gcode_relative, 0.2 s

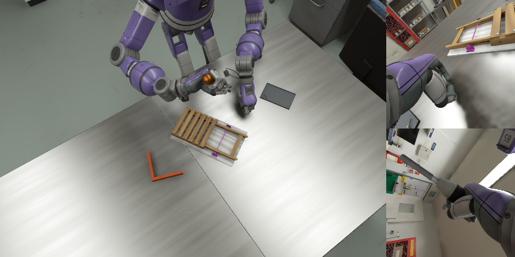R 543 -255 397, 97 22 12, -25 82 52, 0, tips 36 66 101, 20 37 70, 5 35 69, -9 32 63. L 463 -63 2, 5 -6 -100, -95 31 -7, 3, tips 18 -34 106, 18 -60 108, 7 -43 74, -10 -41 66. Base. Camera 899 -590 1100, -39 22 -89, 55 84 -3

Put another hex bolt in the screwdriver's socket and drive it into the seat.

T2 G91 G1 X0.4 Y0.4 Z-5.7 A0.0 B0.0 C0.0 S2.7
